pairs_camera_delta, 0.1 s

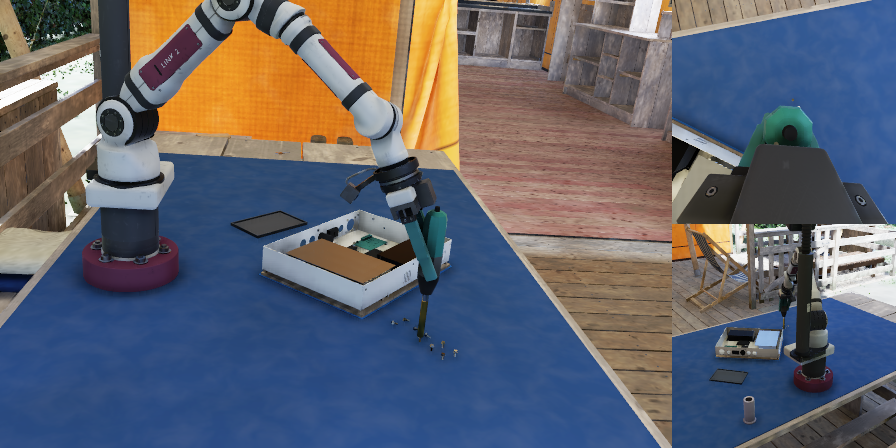R 149 67 1058, 35 91 21, -27 31 -91, 34. Camera 557, 8 -93 -35

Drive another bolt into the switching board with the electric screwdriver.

position x=+0 y=-1 z=+0 grip=-34
